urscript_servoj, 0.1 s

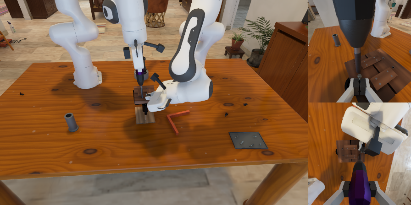R joints 21 -7 21 130 8 52 -54, 434 -5 313, 1 9 -100, 100 4 2, 32. L joints 11 20 11 131 74 69 31, 448 33 162, -38 -84 -38, -91 42 -1, 2. Camera 1118 3 669, -78 6 -63, 7 100 1
servoj([0.3631, -0.1205, 0.3718, 2.2700, 0.1319, 0.9129, -0.9494]) # right
rq_move(153) # right
servoj([0.1882, 0.3470, 0.1873, 2.2876, 1.2851, 1.2120, 0.5450]) # left
rq_move(250) # left

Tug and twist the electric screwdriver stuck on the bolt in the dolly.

servoj([0.3682, -0.1179, 0.3665, 2.2531, 0.1329, 0.9410, -1.0259]) # right
rq_move(180) # right
servoj([0.1914, 0.3589, 0.1881, 2.2884, 1.2867, 1.1993, 0.5390]) # left
rq_move(255) # left
